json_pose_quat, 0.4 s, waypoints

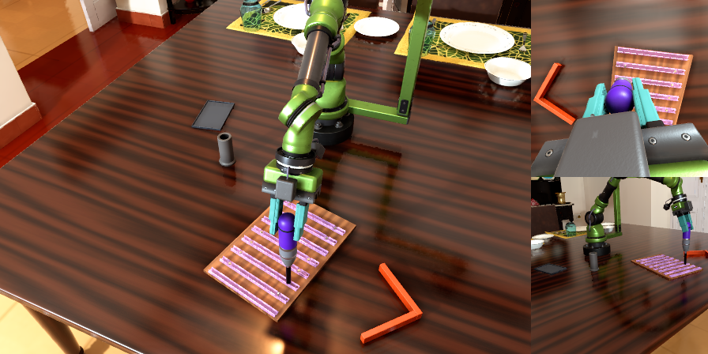R 563 108 189, 35 2 -94, 5 -100 0, 35. Camera 1064 321 819, -66 -33 -68, -41 91 -4
{"arm": {"position": [0.563, 0.108, 0.189], "rotation": [0.005, -0.984, -0.024, -0.179], "gripper": 0.035}}

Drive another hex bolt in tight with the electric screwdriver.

{"arm": {"position": [0.562, 0.108, 0.183], "rotation": [0.005, -0.984, -0.023, -0.178], "gripper": 0.000}}
